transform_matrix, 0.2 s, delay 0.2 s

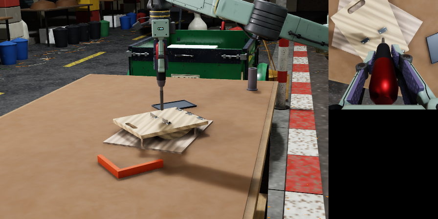R 791 138 213, 0 0 -100, 31 -95 0, 29. Base. Camera 386 1511 483, 27 -92 -28, -96 -27 -2
matrix: 0.950 0.311 -0.003 0.791 0.311 -0.950 0.000 0.138 -0.003 -0.001 -1.000 0.213; gripper: 0.029
base: 0.000 0.000 0.000

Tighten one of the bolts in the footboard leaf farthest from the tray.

matrix: 0.950 0.311 -0.006 0.789 0.311 -0.950 -0.002 0.136 -0.006 0.000 -1.000 0.214; gripper: 0.015
